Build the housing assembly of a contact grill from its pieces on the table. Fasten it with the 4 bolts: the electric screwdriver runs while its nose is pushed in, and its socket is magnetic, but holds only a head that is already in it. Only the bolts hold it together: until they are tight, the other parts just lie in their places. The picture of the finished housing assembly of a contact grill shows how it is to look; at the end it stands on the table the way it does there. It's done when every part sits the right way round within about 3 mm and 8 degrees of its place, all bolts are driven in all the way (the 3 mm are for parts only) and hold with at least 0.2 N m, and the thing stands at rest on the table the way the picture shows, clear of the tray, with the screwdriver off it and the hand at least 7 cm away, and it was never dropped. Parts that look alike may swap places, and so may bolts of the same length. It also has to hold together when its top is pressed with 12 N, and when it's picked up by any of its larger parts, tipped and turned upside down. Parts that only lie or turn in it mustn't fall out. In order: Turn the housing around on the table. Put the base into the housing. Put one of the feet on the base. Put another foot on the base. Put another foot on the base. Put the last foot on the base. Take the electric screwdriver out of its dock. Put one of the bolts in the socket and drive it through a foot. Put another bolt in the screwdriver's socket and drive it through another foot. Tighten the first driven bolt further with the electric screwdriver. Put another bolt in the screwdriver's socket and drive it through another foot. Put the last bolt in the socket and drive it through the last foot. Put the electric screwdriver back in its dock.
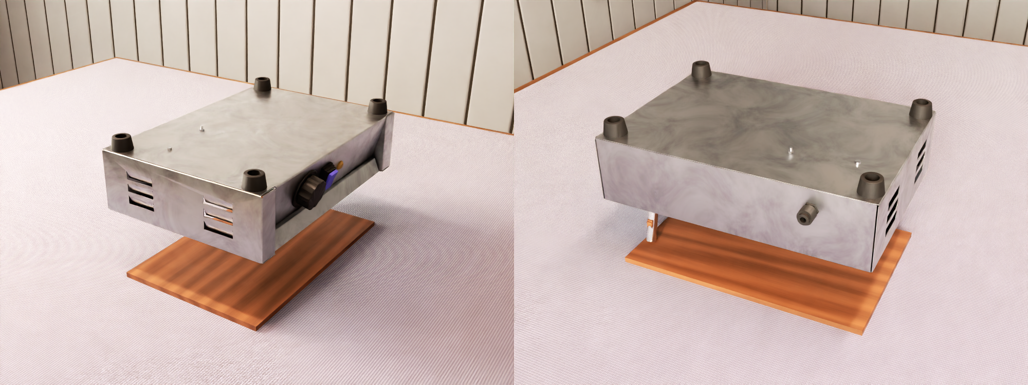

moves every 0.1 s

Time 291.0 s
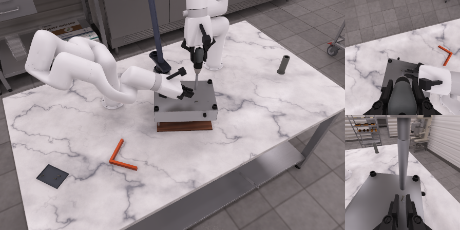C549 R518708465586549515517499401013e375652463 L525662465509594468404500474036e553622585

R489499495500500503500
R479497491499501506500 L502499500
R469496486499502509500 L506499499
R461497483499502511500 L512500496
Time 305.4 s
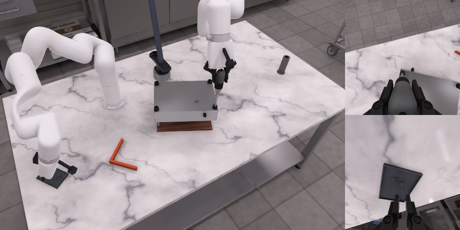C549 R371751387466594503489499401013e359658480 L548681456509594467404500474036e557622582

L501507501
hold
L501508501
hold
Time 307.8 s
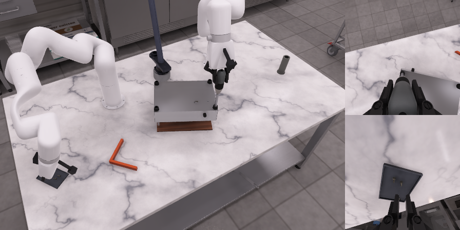C549 R371751387466594503489499401013e359658480 L548681456509594468404500474036e557622582

hold
hold
hold
L501508501
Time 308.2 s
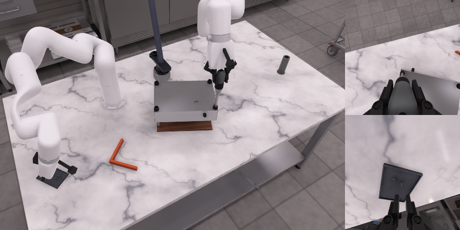C549 R371751387466594503489499401013e359658480 L548681456509594468404501474036e557622582

hold
hold
hold
hold
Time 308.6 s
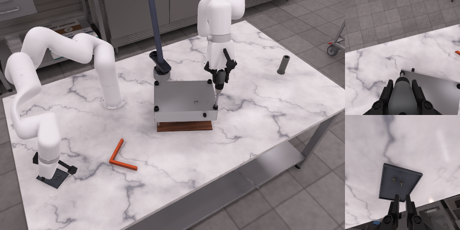C549 R371751387466594503489499401013e359658480 L548681456509594468404500474036e557622582

hold
hold
hold
hold
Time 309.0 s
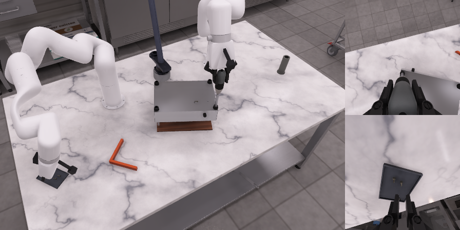C549 R371751387466594503489499401013e359658480 L548681456509594468404500474036e557622582

hold
hold
hold
hold
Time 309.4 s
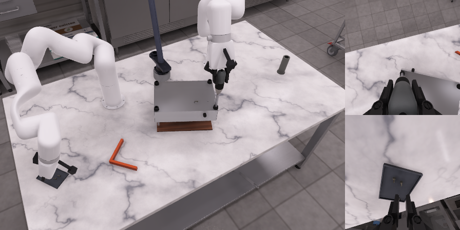C549 R371751387466594503489499401013e359658480 L548681456509594467404500474036e557622582

hold
hold
L501508501
hold
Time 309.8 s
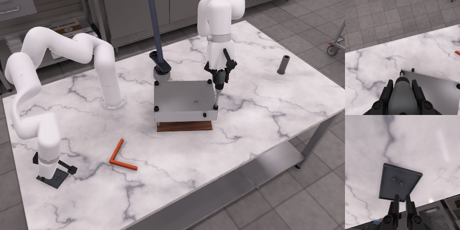C549 R371751387466594503489499401013e359658480 L548681456509594468404500474036e557622582

hold
hold
hold
hold
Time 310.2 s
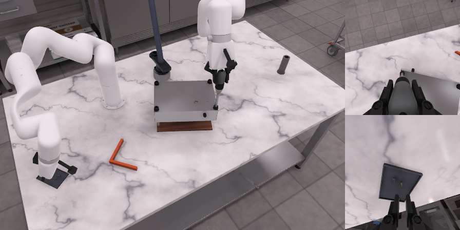C549 R371751387466594503489499401013e359658480 L549681455509594467404500474036e557622582

hold
hold
hold
hold
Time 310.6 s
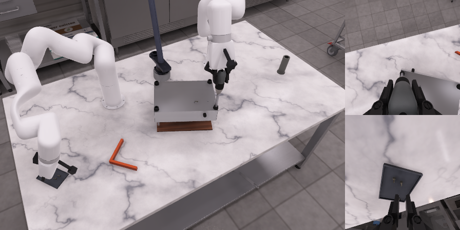C549 R371751387466594503489499401013e359658480 L549681455509594467404500474036e557622582

L500509502
hold
hold
L501508502
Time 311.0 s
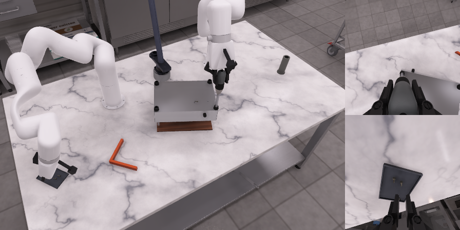C549 R371751387466594503489499401013e359658480 L549681455509594467404500474036e557622582

hold
L501508501
hold
hold
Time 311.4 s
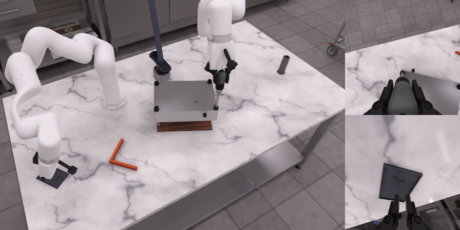C549 R371751387466594503489499401013e359658480 L549681455509594468404500474036e557622581

hold
hold
hold
hold
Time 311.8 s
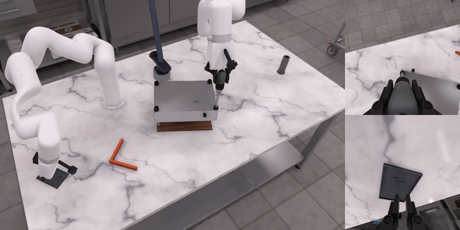C549 R371751387466594503489499401013e359658480 L549681455509594468404500474036e557622581

hold
hold
hold
hold
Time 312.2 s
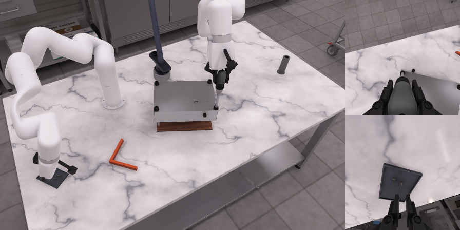C549 R371751387466594503489499401013e359658480 L549681455509594467404500474036e557622582

hold
hold
L501508501
L501508500
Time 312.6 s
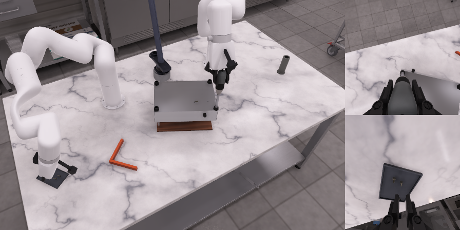C549 R371751387466594503489499401013e359658480 L549682455509594467404500474036e557622582

hold
hold
hold
hold
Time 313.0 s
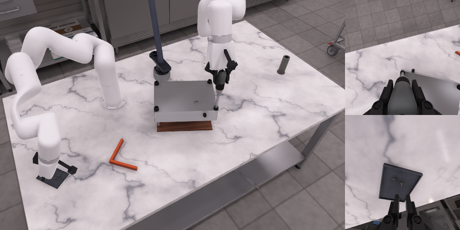C549 R371751387466594503489499401013e359658480 L549681455509594467404500474036e558622581

hold
hold
hold
hold
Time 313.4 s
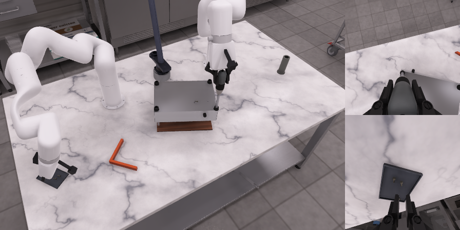C549 R371751387466594503489499401013e359658480 L549681455509594467404500474036e558622581

hold
hold
hold
hold
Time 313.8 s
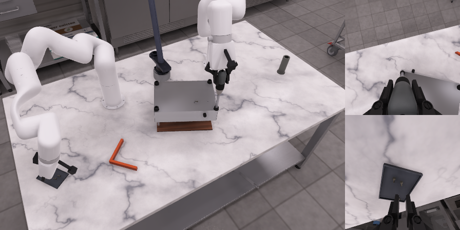C549 R371751387466594503489499401013e359658480 L549681455509594467404500474036e558622581

hold
L501509501
hold
hold
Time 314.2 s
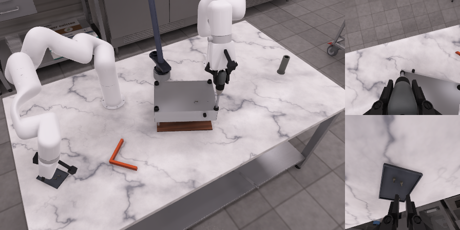C549 R371751387466594503489499401013e359658480 L549682455509594468404500474036e558622581

hold
hold
hold
hold
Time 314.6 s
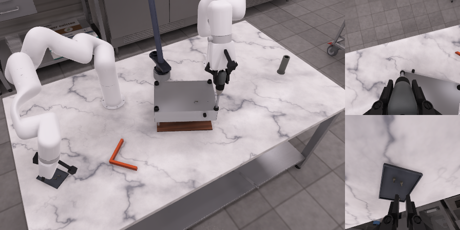C549 R371751387466594503489499401013e359658480 L549682455509594467404500474036e558622581

L501508502
hold
hold
hold
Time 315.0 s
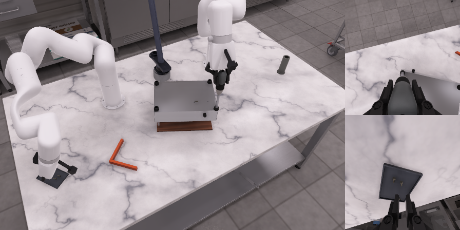C549 R371751387466594503489499401013e359658480 L549682455509594467404500474036e558622581

hold
hold
hold
hold
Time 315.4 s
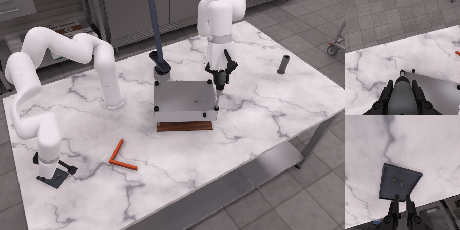C549 R371751387466594503489499401013e359658480 L549682455509594467404500473036e558622581

L501508502
hold
hold
hold
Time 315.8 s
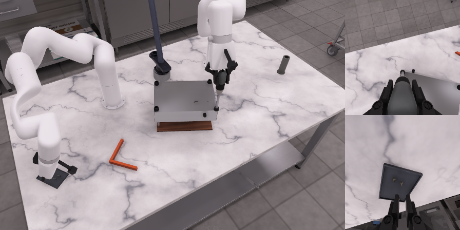C549 R371751387466594503489499401013e359658480 L549682455509594467404500474036e558622581

hold
hold
hold
hold
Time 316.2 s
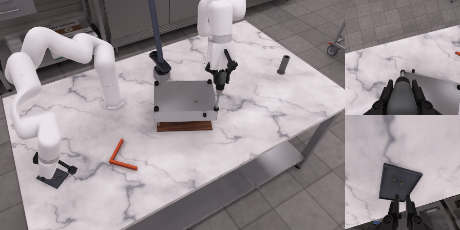C549 R371751387466594503489499401013e359658480 L549682455509594467404500474036e558622581

hold
hold
hold
hold
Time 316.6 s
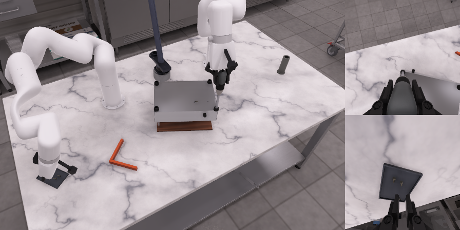C549 R371751387466594503489499401013e359658480 L549682455509594467404500474036e558622581

hold
hold
hold
hold
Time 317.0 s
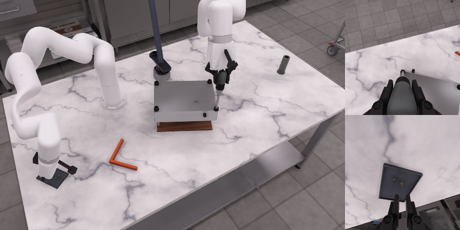C549 R371751387466594503489499401013e359658480 L549682455509594467404500474036e558622581

hold
hold
hold
hold
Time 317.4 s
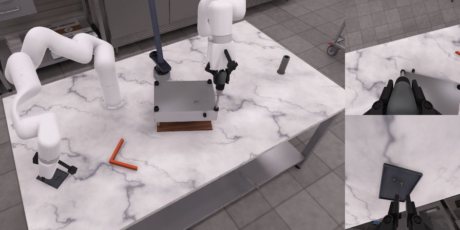C549 R371751387466594503489499401013e359658480 L549682455509594468404500474036e558622581

hold
hold
L501508501
hold
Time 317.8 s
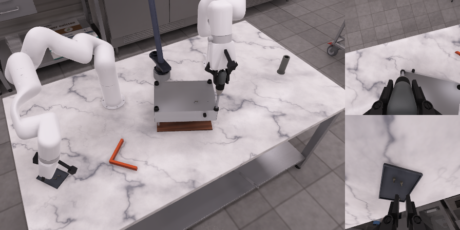C549 R371751387466594503489499401013e359658480 L549682455509594468404500474036e558622581

hold
hold
hold
hold
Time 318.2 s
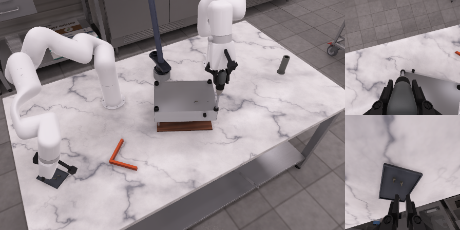C549 R371751387466594503489499401013e359658480 L549682455509594467404500474036e558622581

hold
hold
hold
hold
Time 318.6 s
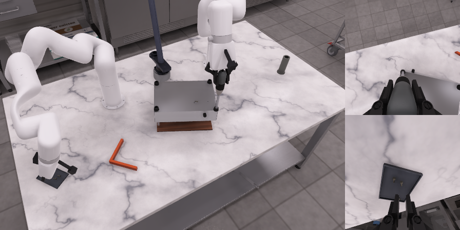C549 R371751387466594503489499401013e359658480 L549682455509594467404500474036e558622581

hold
hold
hold
hold
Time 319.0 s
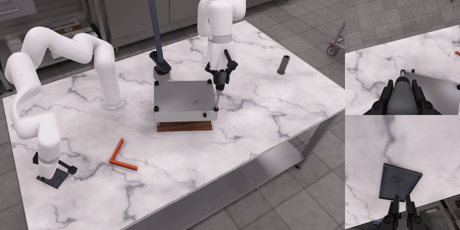C549 R371751387466594503489499401013e359658480 L549682455509594467404500474036e558622581

hold
hold
hold
hold
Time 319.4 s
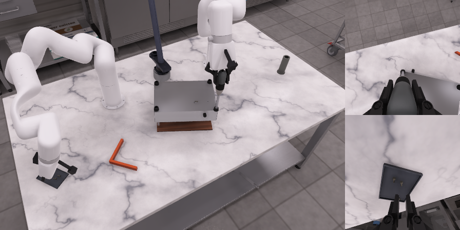C549 R371751387466594503489499401013e359658480 L549682455509594467404500474036e558622581

hold
hold
hold
hold
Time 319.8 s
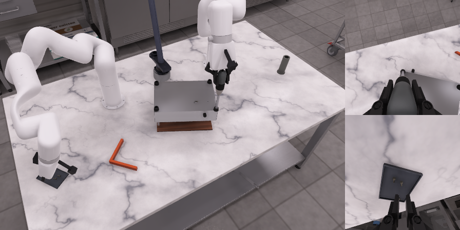C549 R371751387466594503489499401013e359658480 L549682455509594467404500474036e558622581

hold
hold
hold
hold
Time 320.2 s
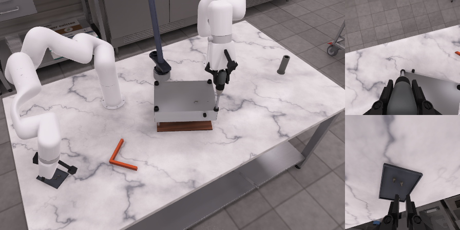C549 R371751387466594503489499401013e359658480 L549682455509594467404500474036e558622581

hold
hold
hold
hold
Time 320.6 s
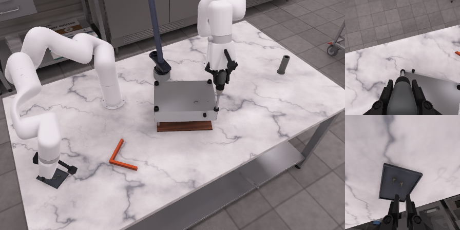C549 R371751387466594503489499401013e359658480 L549682455508594467403500474036e558622581

hold
hold
hold
hold
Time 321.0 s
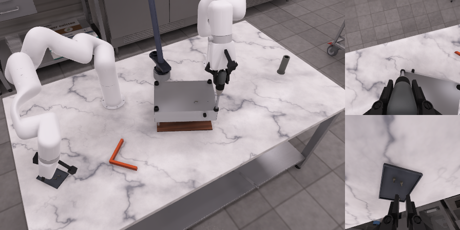C549 R371751387466594503489499401013e359658480 L549682455508594467403500474036e558622581

hold
hold
hold
hold
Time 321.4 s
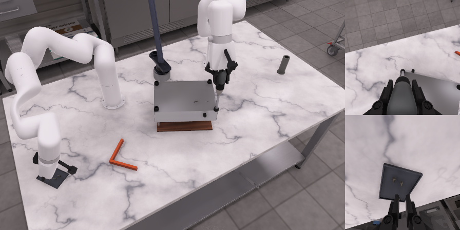C549 R371751387466594503489499401013e359658480 L549682455509594468403500474036e558622581

hold
hold
hold
hold
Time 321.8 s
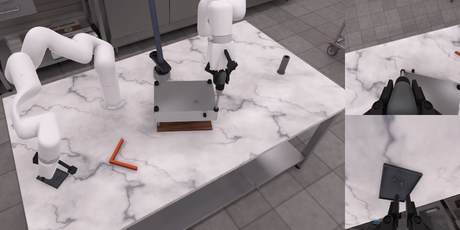C549 R371751387466594503489499401013e359658480 L549682455509594467404500474036e558622581

hold
hold
hold
hold
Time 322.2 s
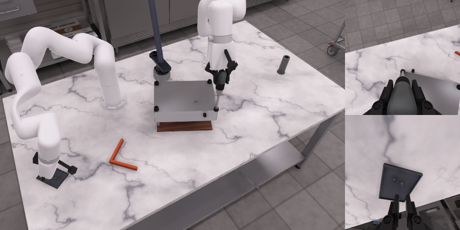C549 R371751387466594503489499401013e359658480 L549682455508594468404500474036e558622581

hold
hold
hold
hold
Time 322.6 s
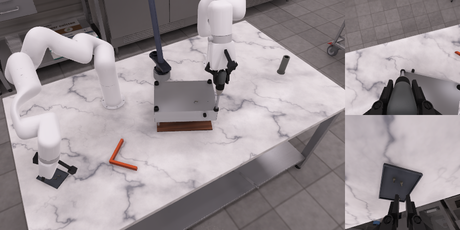C549 R371751387466594503489499401013e359658480 L549682455509594468404500474036e558622581

hold
hold
hold
hold
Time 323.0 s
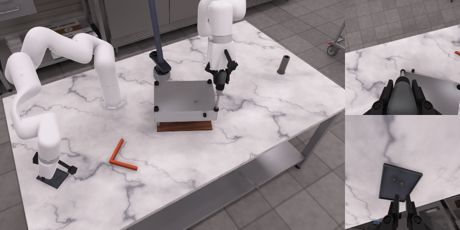C549 R371751387466594503489499401013e359658480 L549682455509594467404500474036e558622581

hold
hold
hold
hold
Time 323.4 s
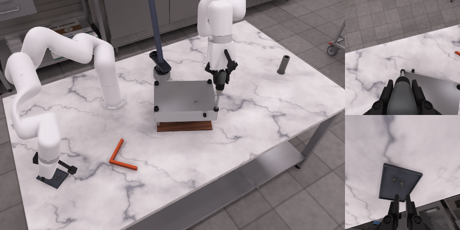C549 R371751387466594503489499401013e359658480 L549682455508594467403500474036e558622581

hold
hold
hold
hold
